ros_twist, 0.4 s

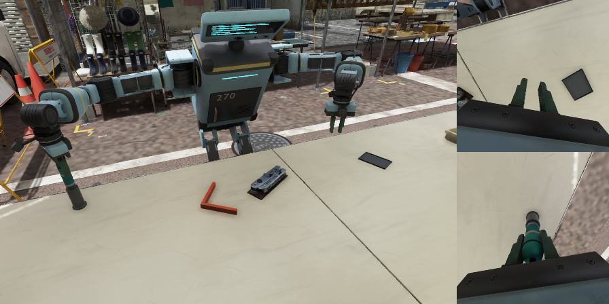R 409 -726 912, -1 0 -100, -87 -49 1, 31. L 454 335 892, 1 0 -100, 43 90 0, 24. Base. Camera 1265 -419 1413, -81 26 -52, 32 95 -3

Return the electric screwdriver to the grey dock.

right_twist: {linear: {x: 0.000, y: 0.000, z: -0.001}, angular: {x: 0.00, y: 0.00, z: 0.00}}
right_gripper: {position: 0.046}
left_twist: {linear: {x: 0.000, y: 0.000, z: 0.000}, angular: {x: 0.00, y: 0.00, z: 0.00}}
left_gripper: {position: 0.024}
cmd_vel: {linear: {x: 0.000, y: 0.000}, angular: {z: 0.000}}
